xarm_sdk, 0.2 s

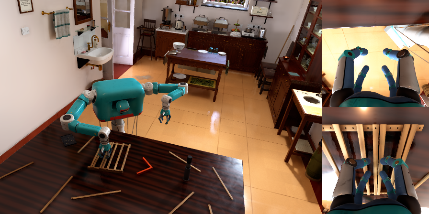R 489 -262 839, -5 3 -100, -97 -22 4, 34, tips 0 -24 123, 24 0 123, 0 24 123, -23 0 123. L 349 301 929, 0 0 -100, -1 -100 0, 49, tips 0 32 123, 31 0 123, 0 -31 123, -31 0 123. Base. Camera 1869 -632 2069, -75 44 -49, 46 88 8
right.set_servo_cartesian([488.6, -262.0, 838.7, 177.7, 2.2, -77.1])
right.set_gripper_position(231)
right.move_thumb(0.0, -23.9, 122.9)
right.move_index(23.7, 0.0, 123.3)
right.move_middle(0.0, 23.7, 123.1)
right.move_ring(-23.4, 0.0, 123.0)
left.set_servo_cartesian([349.2, 301.2, 929.5, -179.8, 0.0, -0.3])
left.set_gripper_position(334)
left.move_thumb(0.0, 31.7, 123.4)
left.move_index(31.4, 0.0, 123.0)
left.move_middle(0.0, -31.1, 122.9)
left.move_ring(-31.1, 0.0, 122.9)
base.move(0.0, 0.0, 0.0)

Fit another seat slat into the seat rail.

right.set_servo_cartesian([487.8, -262.3, 841.2, 177.1, 2.3, -77.2])
right.set_gripper_position(232)
right.move_thumb(0.0, -24.0, 122.9)
right.move_index(24.0, 0.0, 123.4)
right.move_middle(0.0, 24.1, 123.4)
right.move_ring(-24.4, 0.0, 123.5)
left.set_servo_cartesian([349.3, 301.1, 929.9, -179.8, 0.0, -0.3])
left.set_gripper_position(333)
left.move_thumb(0.0, 32.2, 123.2)
left.move_index(32.2, 0.0, 123.0)
left.move_middle(0.0, -31.5, 123.0)
left.move_ring(-31.5, 0.0, 123.0)
